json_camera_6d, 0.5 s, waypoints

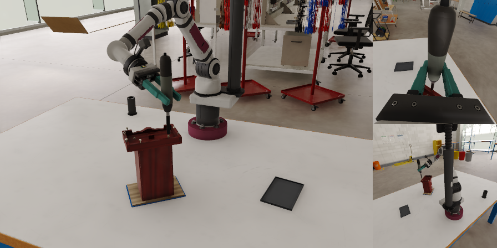R -41 -70 928, 67 61 -41, -68 31 -66, 32. Camera 649, -2 -91 -41
{"arm": {"position": [-0.041, -0.070, 0.928], "rotation": [0.277, -0.725, -0.631, -0.685, 0.312, -0.659], "gripper": 0.032}}

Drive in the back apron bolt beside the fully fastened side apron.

{"arm": {"position": [-0.042, -0.065, 0.930], "rotation": [0.277, -0.724, -0.631, -0.685, 0.311, -0.658], "gripper": 0.000}}
